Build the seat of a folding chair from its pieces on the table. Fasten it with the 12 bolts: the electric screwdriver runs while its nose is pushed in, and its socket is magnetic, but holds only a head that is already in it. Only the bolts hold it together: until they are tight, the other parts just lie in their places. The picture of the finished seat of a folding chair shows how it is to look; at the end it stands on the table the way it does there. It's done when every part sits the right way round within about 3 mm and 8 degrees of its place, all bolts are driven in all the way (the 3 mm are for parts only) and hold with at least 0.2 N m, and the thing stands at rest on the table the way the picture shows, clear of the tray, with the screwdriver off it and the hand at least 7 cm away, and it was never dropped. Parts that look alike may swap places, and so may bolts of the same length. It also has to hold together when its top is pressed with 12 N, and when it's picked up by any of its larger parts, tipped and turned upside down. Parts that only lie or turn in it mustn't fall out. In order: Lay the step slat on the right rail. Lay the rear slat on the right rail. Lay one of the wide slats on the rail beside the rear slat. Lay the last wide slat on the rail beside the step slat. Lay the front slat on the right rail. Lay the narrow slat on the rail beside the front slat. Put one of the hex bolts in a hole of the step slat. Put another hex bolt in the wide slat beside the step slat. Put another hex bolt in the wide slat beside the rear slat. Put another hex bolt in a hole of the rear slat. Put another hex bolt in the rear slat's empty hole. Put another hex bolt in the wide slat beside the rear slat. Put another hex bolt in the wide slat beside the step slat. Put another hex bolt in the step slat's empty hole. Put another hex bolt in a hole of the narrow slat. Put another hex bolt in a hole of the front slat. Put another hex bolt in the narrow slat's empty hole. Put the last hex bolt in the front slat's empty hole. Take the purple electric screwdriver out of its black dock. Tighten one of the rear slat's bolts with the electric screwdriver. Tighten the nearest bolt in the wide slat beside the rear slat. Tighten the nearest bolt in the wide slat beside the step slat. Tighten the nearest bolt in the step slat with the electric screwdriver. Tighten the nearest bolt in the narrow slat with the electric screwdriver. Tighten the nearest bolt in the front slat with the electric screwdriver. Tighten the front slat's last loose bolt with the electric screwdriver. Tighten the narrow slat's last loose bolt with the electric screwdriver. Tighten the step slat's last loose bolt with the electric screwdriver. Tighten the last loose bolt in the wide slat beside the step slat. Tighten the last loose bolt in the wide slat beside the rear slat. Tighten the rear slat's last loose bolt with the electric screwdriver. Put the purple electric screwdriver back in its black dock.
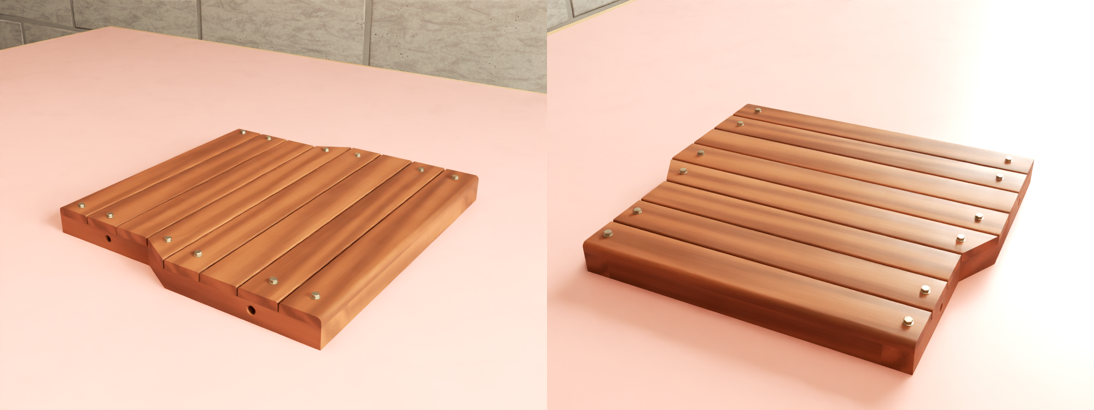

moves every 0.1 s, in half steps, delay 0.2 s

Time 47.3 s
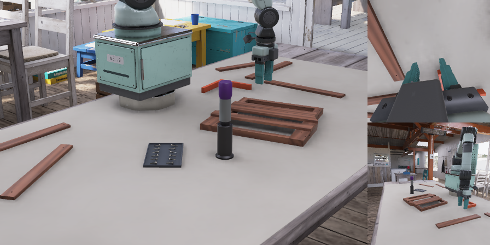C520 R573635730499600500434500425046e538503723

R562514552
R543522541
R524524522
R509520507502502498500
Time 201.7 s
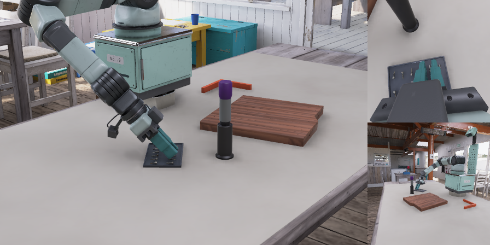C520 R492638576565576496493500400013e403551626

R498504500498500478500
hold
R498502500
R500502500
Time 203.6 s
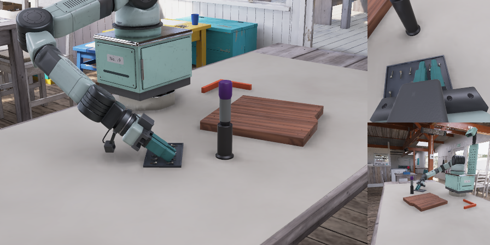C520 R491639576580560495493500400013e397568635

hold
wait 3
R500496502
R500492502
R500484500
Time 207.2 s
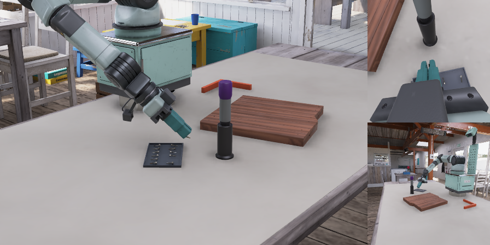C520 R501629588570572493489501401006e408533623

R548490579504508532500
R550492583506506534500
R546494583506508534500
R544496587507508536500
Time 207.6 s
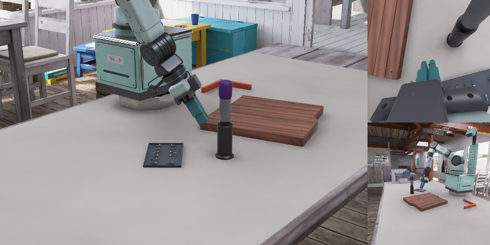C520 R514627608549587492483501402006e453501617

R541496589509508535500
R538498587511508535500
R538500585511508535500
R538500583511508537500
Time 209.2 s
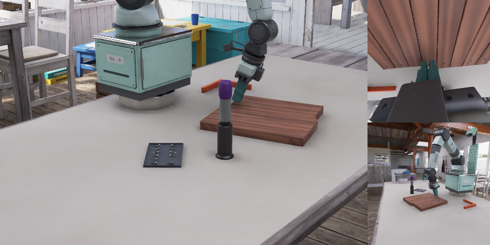C520 R540631664469594512463500407006e537498673

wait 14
R496502500502500500500
R492504503
R490506505
R490506507
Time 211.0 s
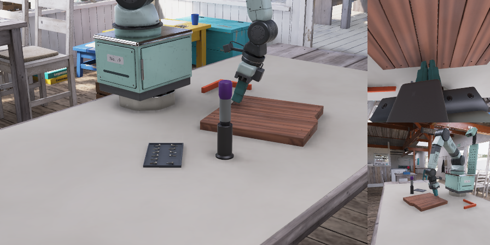C520 R540631664470594513463500407006e537498672

R490504505
R492504503
R494504502
hold
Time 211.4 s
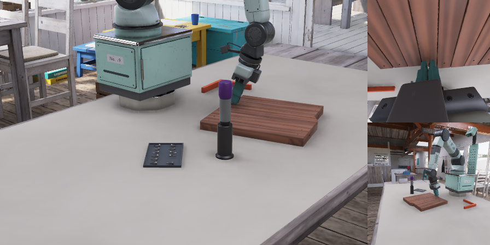C520 R538632665470594513463501407006e537499672

R500502500
R500502498
R500504498
hold
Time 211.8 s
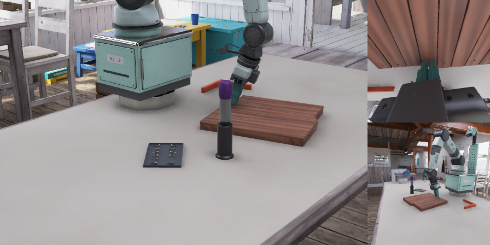C520 R537633665470594513463501407006e537499671

hold
R500500500
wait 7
R502502500
hold
R504504500
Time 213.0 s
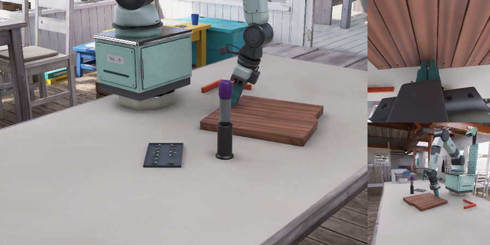C520 R537633665470594513463501407006e538499671

hold
R502500500
R502500500
hold
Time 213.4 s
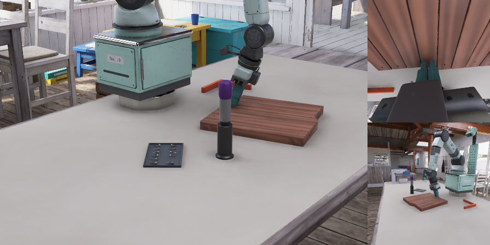C520 R538634665469594513463501407006e538500671

R500502500
hold
R500504500
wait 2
R498502500
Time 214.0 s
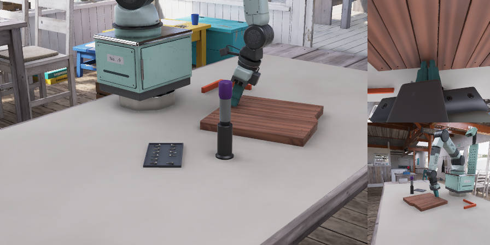C520 R538634665470594513463501407006e538500671

hold
hold
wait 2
R500500500502500500515e493500480
R500500500502500500507
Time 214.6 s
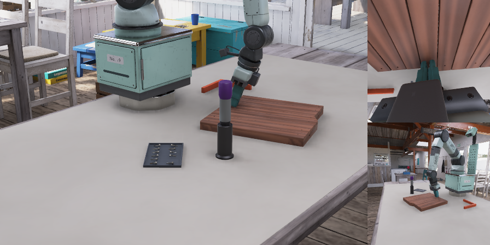C520 R538635665470594513463501407006e538501671

hold
hold
hold
hold
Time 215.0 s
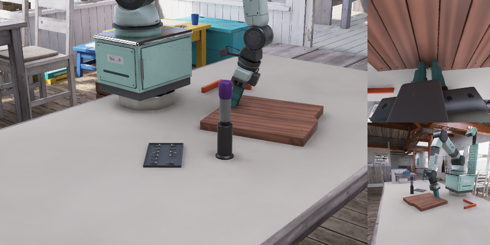C520 R538635665470594514463502407013e537501668

R500498500
R500490500
R502482500
R508476495
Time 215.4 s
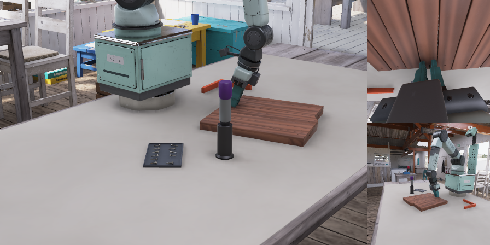C520 R538634665470594514463502407013e537500668

R512474493
R512478495
R510484497
hold
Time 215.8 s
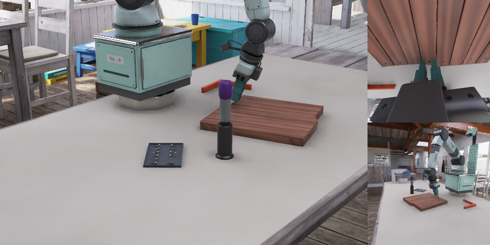C520 R539629664470594514463502407013e535497669

hold
R500500500
hold
hold
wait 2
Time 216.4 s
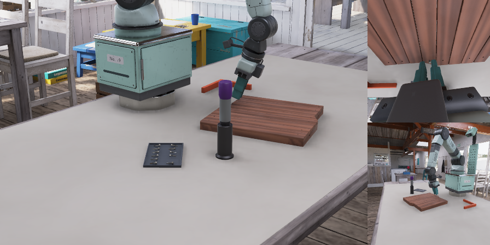C520 R540628664470594514463502407013e535496670

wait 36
R498498498
R495494492498500498500
R490490479498498494500
R481488463495494488500
R470490444493492482500
R458492425490490479500
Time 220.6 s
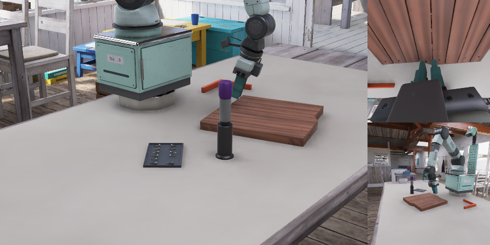C520 R539627661473595512464502407013e533494669

R454496417490488475500
R452498413492486473500
R454500413492488473500
R458504413492488475500
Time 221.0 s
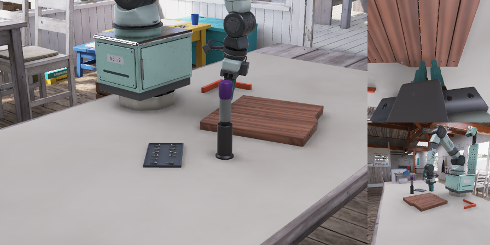C520 R530625645489599505472501404013e524489659

R457506411492488475500
R458506413494488474500
R455506411494490474500
R455506411494490474500
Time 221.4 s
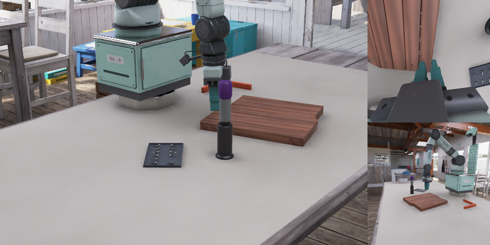C520 R521626626507600499481501402013e506488640

R452508413496490476500
R450510415496492478500
R446512418496492478500
R442514420498492478500
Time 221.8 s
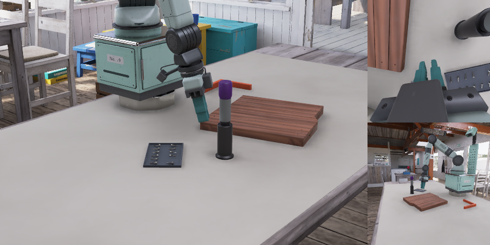C520 R513627610523597498488501401013e477492623

R442514424499492480500
R442516426499492482500
R451520437499494484500
R462522453499496488500
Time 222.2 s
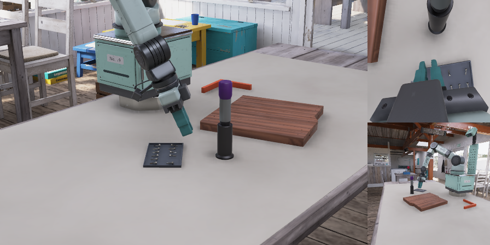C520 R500630591539592498495500400013e445505616

R474522468499498492500
R489516485
R494512494500500498500
hold
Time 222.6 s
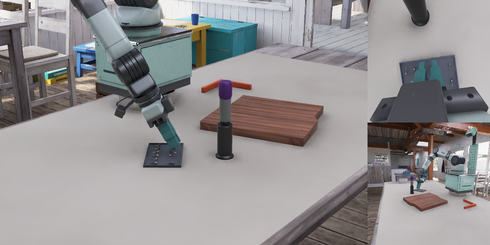C520 R493635582546589500498501400013e427519616

R500502500
hold
hold
hold
hold
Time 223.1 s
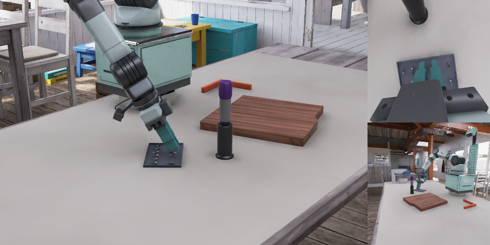C520 R493636582547588499498500400013e425521616

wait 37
R500502500499500492500
R498504500499500484500
R498506500498500478500
R498506500498500476500
R498506500500500476500
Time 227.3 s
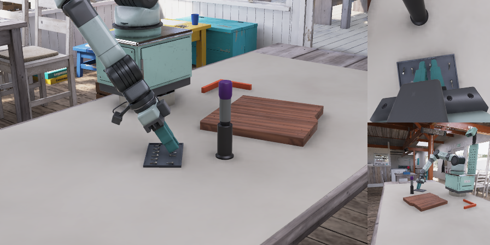C520 R492636582553585499498500400013e420525617

R498506498500500474500
R500504500498500476500
R498504500498502476500
R498502500498500476500
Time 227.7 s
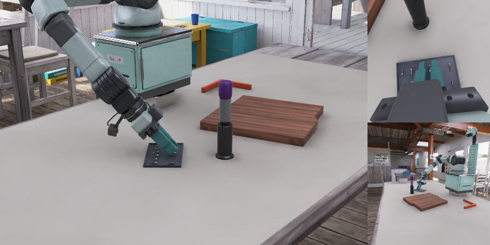C520 R492638582568574499498500400013e407540623

R496504498498500476500
R498504498499500482500
R500504500
R502504502
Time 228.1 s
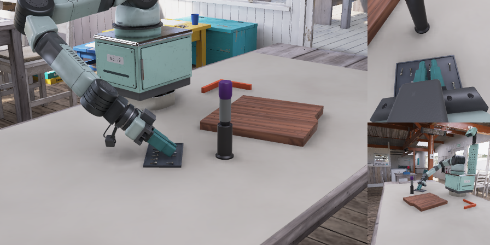C520 R492638582579561498498500400013e398556631

R500504500
R500504500
hold
R500504500
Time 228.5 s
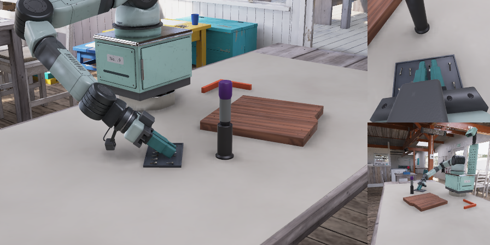C520 R492639581580560498498499400013e397559632

hold
R500500500
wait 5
R500500500500500500487
hold
hold
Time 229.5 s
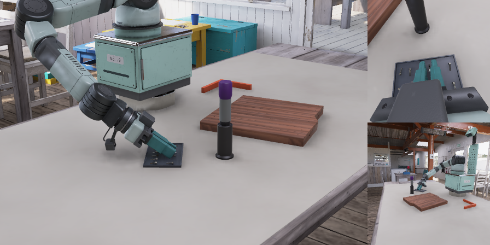C520 R492639582580560498498499400013e397559632

hold
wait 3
R500494500
R500488500
R498478500
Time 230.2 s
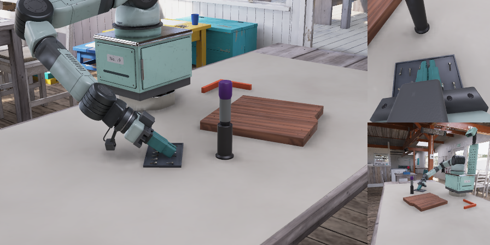C520 R492639582580560498498499400006e397559632

R498472500
R500476500
R502482500
R500488500
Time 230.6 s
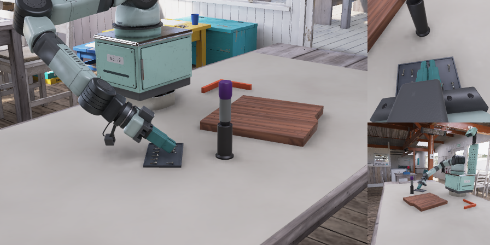C520 R491635582580560498498499400006e397556632

hold
R500500500
hold
hold
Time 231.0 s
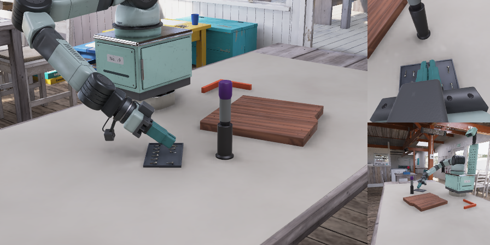C520 R492633581580560498498499400006e396554632

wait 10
R502496502500500502500
R506492506500500504500
R521488514501502510500
R538484523501504516500
R557484534502506524500
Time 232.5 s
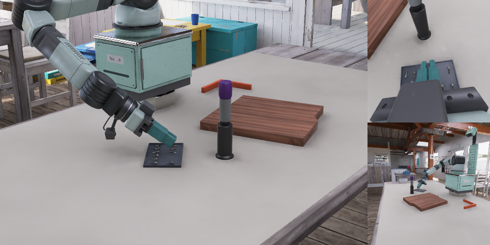C520 R492632582579561498498499400006e397552632

R565488543502508530500
R572488551502508534500
R570488555502508534500
R566490559502508534500
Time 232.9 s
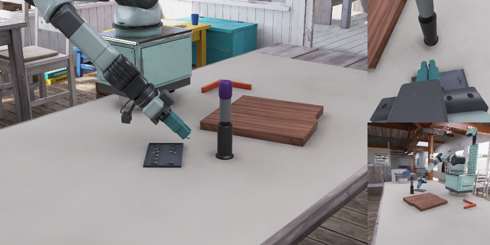C520 R503629589568573496494500400006e411531622

R561494564505510536500
R555496564505510536500
R555496568505508536500
R549498571504508534500
